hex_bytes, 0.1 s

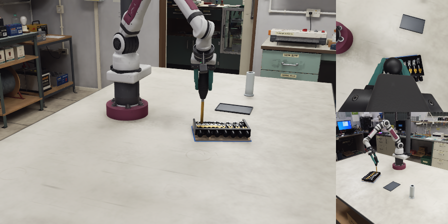R 132 367 1333, 8 88 46, 98 0 -17, 36. Camera 532, 0 33 94, 100 -1 0

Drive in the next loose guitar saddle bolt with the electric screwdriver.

800800800800800800FF6
